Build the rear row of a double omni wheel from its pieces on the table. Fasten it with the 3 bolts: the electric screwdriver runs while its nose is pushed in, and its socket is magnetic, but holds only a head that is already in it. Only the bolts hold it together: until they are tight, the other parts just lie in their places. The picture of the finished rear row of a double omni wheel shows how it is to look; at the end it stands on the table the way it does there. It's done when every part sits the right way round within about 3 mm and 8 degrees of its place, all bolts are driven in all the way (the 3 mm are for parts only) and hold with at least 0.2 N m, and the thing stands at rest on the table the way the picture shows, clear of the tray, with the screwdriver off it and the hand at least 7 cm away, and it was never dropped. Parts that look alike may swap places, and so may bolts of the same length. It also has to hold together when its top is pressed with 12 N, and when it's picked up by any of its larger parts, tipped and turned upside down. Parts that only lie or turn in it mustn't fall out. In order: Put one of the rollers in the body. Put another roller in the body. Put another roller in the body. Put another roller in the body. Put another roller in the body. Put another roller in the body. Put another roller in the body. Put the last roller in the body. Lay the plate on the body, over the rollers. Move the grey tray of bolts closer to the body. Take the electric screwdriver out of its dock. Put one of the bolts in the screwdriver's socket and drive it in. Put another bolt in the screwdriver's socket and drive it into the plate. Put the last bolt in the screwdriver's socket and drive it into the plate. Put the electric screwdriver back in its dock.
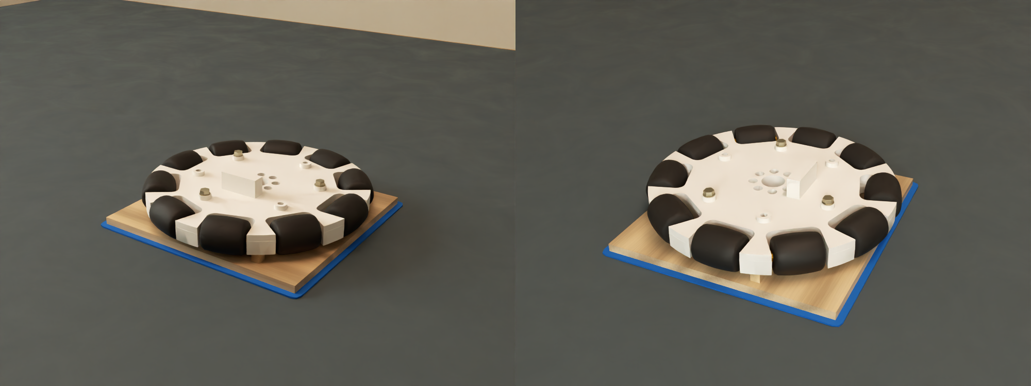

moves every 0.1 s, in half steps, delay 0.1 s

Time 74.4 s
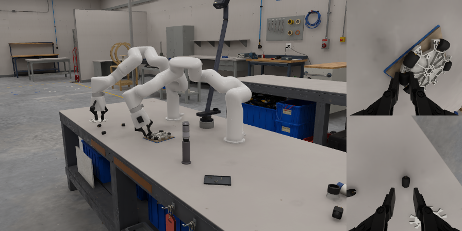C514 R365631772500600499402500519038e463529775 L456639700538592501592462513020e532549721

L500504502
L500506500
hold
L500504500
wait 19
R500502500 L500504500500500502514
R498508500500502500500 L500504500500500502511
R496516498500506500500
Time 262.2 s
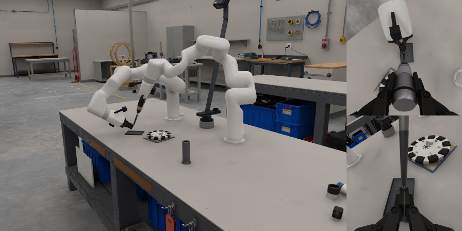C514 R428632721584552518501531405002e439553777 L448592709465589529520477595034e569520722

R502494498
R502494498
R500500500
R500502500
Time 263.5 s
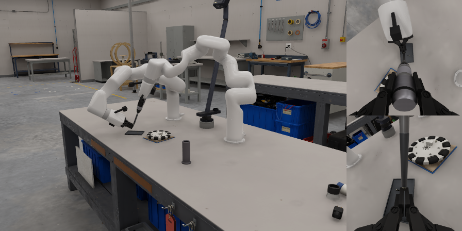C514 R428631721584552518501531405002e440552777 L448592709464589529520477595034e569520722

R506498500
hold
R502498500500498504500
R500496500499492518500
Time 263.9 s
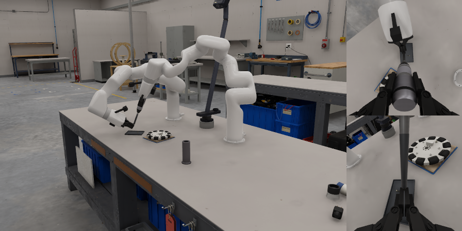C514 R429631721583552518501531405002e440552778 L448592709465589529520477595034e569519722

R496492498500490530500
R494490496500490534500
R494494500498498530500
R498496502493516520500
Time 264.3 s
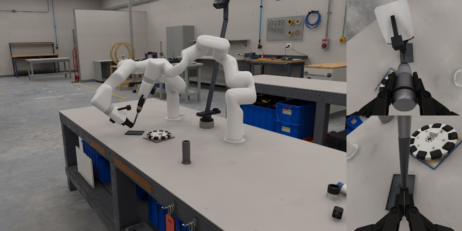C514 R428630721569568523501531405002e446542777 L448592709465589529520477595034e569519722

R498496504487530513500
R498496506485536511500
R500496506485536511500
R500498508487536511500
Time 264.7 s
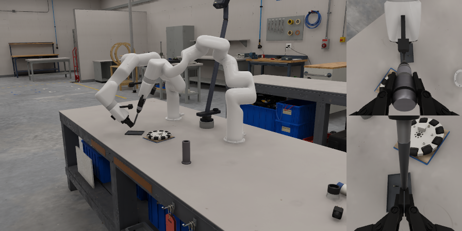C514 R428629722565576503479522405002e452530784 L448592709464589529520477595034e569519722

R500498506489530509500 L500498500
R500500504
hold
R498500502500500500500
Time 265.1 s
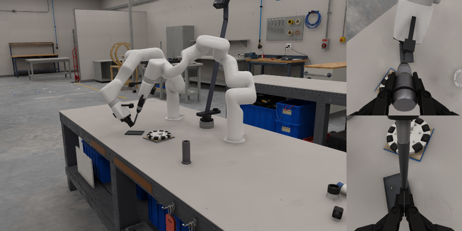C514 R428629723560579488462515409001e457522791 L448592709464589529520477595034e569519722

hold
hold
hold
R500500500
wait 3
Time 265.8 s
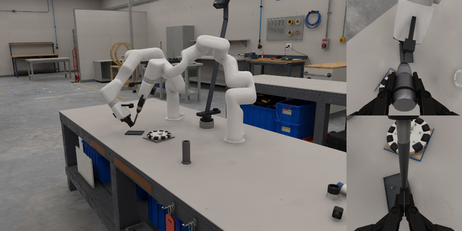C514 R428629723560579488462515409002e457522791 L448592709464589529520477595034e569519722

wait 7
R500502500500500500514
R500502500500500500506
hold
hold
R500498500
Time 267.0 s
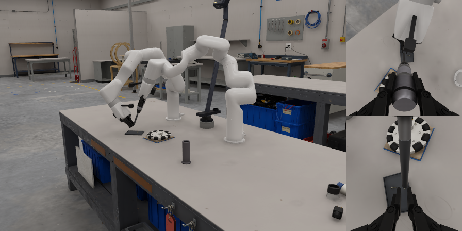C514 R428629723560579488462515409012e457522791 L448592709465589529520477595034e569519722

R494494502500502500500
R486490503504506500500 L500496500
R484490503510516501500 L504488498
R490490501518526501500 L510480495
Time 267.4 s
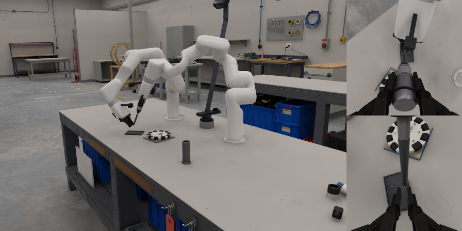C514 R427628723559580488460516410012e457522791 L448592709465589529520477595034e569520722

R494490500520530501500 L519472489498500498500
R492486500520532501500 L531468484494500492500
R492488502520532501500 L543470478489500483500
R494490500520532501500 L551480477483500477500
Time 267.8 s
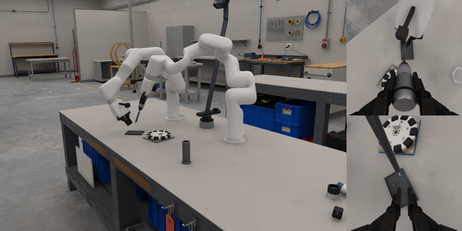C514 R424626724556582486442527423012e459520792 L452587706467590527519479596034e573518721

R494490502518534501500 L543496480482500473500
R492488504518534501500 L531510486482500471500
R494486500518532501500 L521520491482500471500
R494488500518532501500 L512522495482500473500
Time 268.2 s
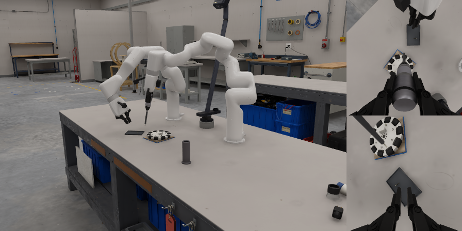C514 R423624724552584484425536445012e462518793 L461585702485598515516488598034e573520724

R492490504518534501500 L506524498483500477500
R496490502516534501500 L502520498487500483500
R498490500516532501500 L500510500493500490500
R496494504516534499500
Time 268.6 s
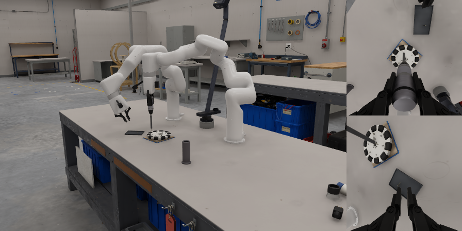C514 R422621724547586483414541471012e465516794 L463590701502600503515497599034e565523726

R498492502516534499500 L500498498
R500494500516534499500
R500496502514534501500
R498496504514536501500
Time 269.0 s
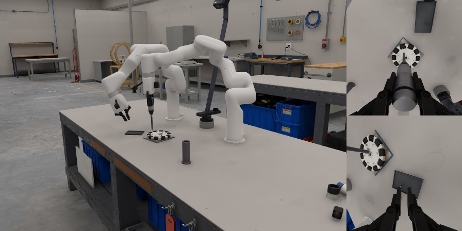C514 R422620724544588482410544498012e467515795 L463591701503600501515498599034e564524726

R502498502514536499500
R506500500514534499500
R502498502514536499500
R506500502512534499500
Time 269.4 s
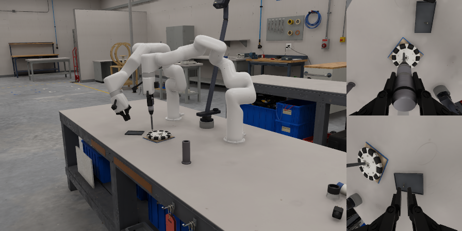C514 R422619725539590480414543527012e471513796 L463591701503600501515498599034e564524726

R508502502512536499500
R506498500512536501500
R506500502512536499500
R508502502512536499500
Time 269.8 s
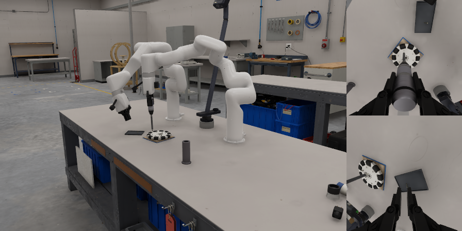C514 R423619725534592479425540553012e474511798 L463591701503600501515498599034e564524726

R506502502510536499500
R508502502510536499500
R508504502510536499500
R510506503510536499500
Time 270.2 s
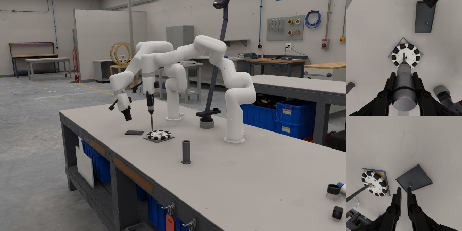C514 R424620726529593477444536574012e476510799 L463591701503600501515498599034e564524726

R510504503508536498500
R512504503508536496500
R514508505508538496500
R514506503508538498500
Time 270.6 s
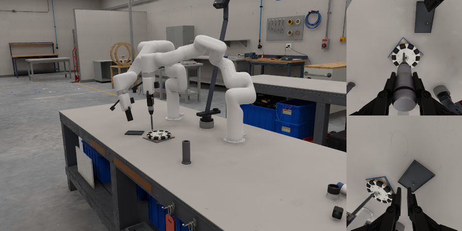C514 R427621726525594476467531589012e479509801 L463591701503600501515498599034e564524726

R514506503508536498500
R512506503506538496500
R510504503506538496500
R512506503506536496500
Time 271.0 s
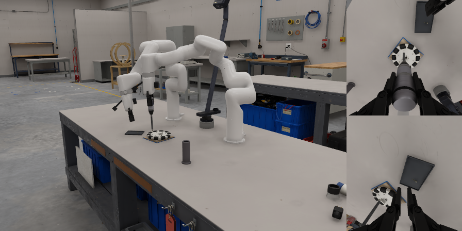C514 R429622727520595475494527596012e482508803 L463591701503600501515498599034e564524726

R512506501504536498500
R510508503504538496500
R510508503504538496500
R510506503504538496500
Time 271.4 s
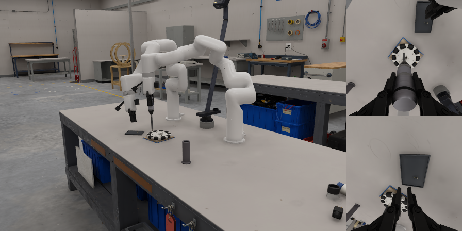C514 R432623727516595474522523595012e484507805 L463591701503600501515498599034e564524726

R510506503504536496500
R508506502504536496500
R508508502504538496500
R506506500502538496500
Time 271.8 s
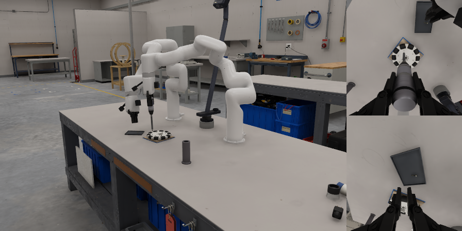C514 R434625728511596473548519586012e485507806 L463591701503600501515498599034e564524726

R506508500502538496500
R506508500500536496500
R506510502500536494500
R504510502500538494500
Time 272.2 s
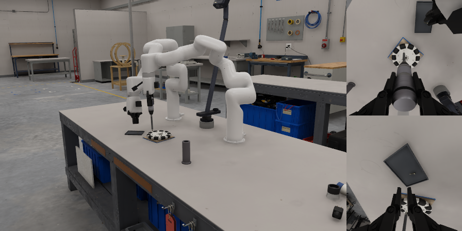C514 R435627728506596472571516569012e486507806 L463591701503600501515498599034e564524726

R504510500500538496500
R504510500500538496500
R502508500500538496500
R504510500500536494500
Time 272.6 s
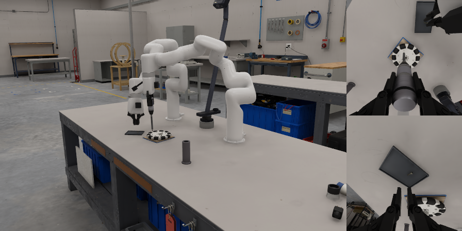C514 R436629728502596470588512546012e487507806 L463591701503600501515498599034e564524726

R500510500498536494500
R498510498496538494500
R500512500496538494500
R502512500498538496500
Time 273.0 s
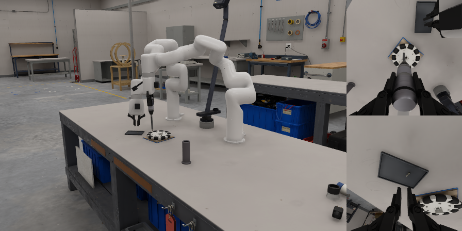C514 R436631728498595469598508520012e486507805 L463591701503600501515498599034e564524726

R500510500498538496500
R500508498496536494500
R498510500494536494500
R500512500494534494500
